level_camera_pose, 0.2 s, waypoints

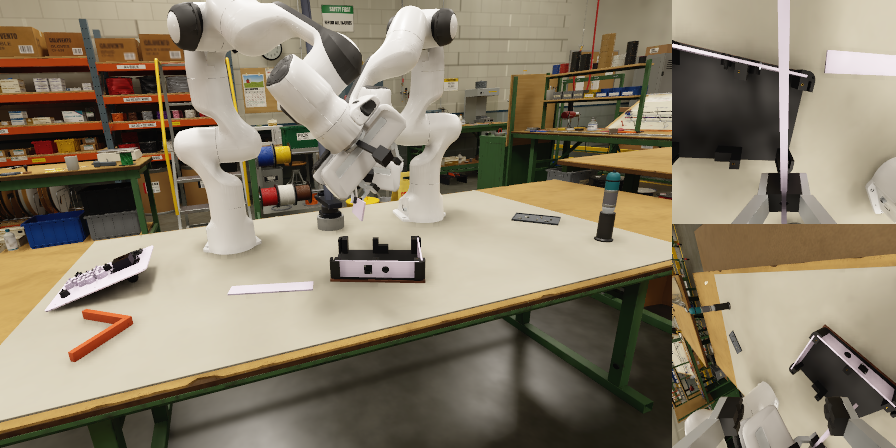R 93 125 759, 67 71 22, -67 70 -22, 60. L 44 220 948, -21 97 -14, -97 -22 -6, 3. Camera 1172, -2 29 96, 100 5 0
R523531440567571522433570478060 L511555487479597486403478494003

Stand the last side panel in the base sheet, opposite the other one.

R523531440567571522433571478060 L504560494498599489400499502000
